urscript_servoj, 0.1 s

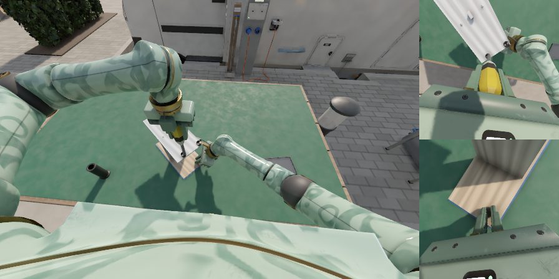R joints 36 3 -63 62 74 -62 -34, 407 96 21, 0 57 -82, 100 1 0, 9. L joints 82 37 -76 126 130 -126 132, 348 125 326, 1 0 -100, 1 -100 0, 33. Torso joints 413. Base. Head 5 57. Camera 112 7 677, 55 5 -84, 9 -100 0
servoj([0.6334, 0.0475, -1.0977, 1.0902, 1.2880, -1.0737, -0.5927]) # right
rq_move(233) # right
servoj([1.4264, 0.6451, -1.3343, 2.2036, 2.2646, -2.1918, 2.3123]) # left
rq_move(179) # left
set_torso([0.413])
set_base([0.000, 0.000, 0.0000])
set_head([0.0943, 0.9914])

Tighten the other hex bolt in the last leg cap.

servoj([0.6335, 0.0457, -1.0980, 1.0852, 1.2883, -1.0731, -0.5953]) # right
rq_move(232) # right
servoj([1.4175, 0.6460, -1.3335, 2.2051, 2.2532, -2.1906, 2.3090]) # left
rq_move(255) # left
